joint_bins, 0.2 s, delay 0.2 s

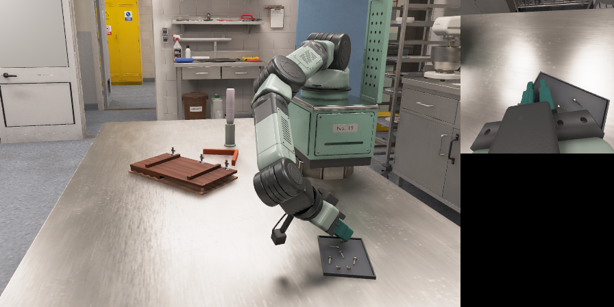R joints -46 95 49 42 -17 89 -130, 146 474 30, -73 -25 -64, -32 95 0, 13. Camera 513 1210 443, -16 -94 -29, -99 16 0

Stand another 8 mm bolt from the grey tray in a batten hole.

127 129 128 126 128 129 127 36
